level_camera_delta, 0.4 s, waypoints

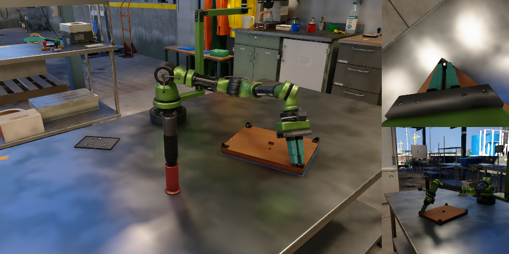R 330 489 838, 10 89 -45, -98 0 -21, 11. Camera 534, -1 40 91, 100 2 0

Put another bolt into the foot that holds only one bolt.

R500498500500501500500
